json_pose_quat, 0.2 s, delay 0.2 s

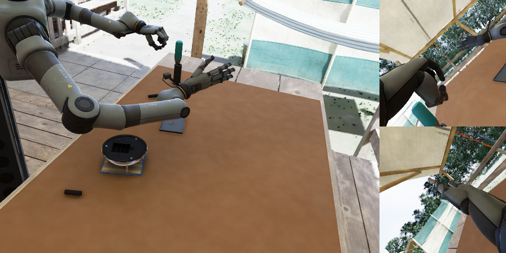R 678 -238 1029, 52 80 29, 78 -59 22, 47, tips 71 87 86, 34 146 93, 6 157 97, -22 148 93. L 612 78 983, 48 -45 -75, -45 61 -65, 1, tips 17 -34 108, 25 -59 109, 6 -44 75, -13 -40 67. Base. Camera 150 -1246 1478, 37 75 -55, 92 -38 10
{"right": {"position": [0.678, -0.238, 1.029], "rotation": [0.301, -0.486, -0.342, -0.746], "gripper": 0.047, "thumb": [0.071, 0.087, 0.086], "index": [0.034, 0.146, 0.093], "middle": [0.006, 0.157, 0.097], "ring": [-0.022, 0.148, 0.093]}, "left": {"position": [0.612, 0.078, 0.983], "rotation": [0.164, -0.311, 0.883, -0.310], "gripper": 0.001, "thumb": [0.017, -0.034, 0.108], "index": [0.025, -0.059, 0.109], "middle": [0.006, -0.044, 0.075], "ring": [-0.013, -0.040, 0.067]}, "base": [0.000, 0.000, 0.000]}

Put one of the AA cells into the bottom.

{"right": {"position": [0.671, -0.256, 1.030], "rotation": [0.291, -0.490, -0.336, -0.750], "ring": [-0.022, 0.147, 0.093]}, "left": {"position": [0.613, 0.062, 0.984], "rotation": [0.161, -0.301, 0.887, -0.312]}, "base": [0.000, 0.000, -0.246]}
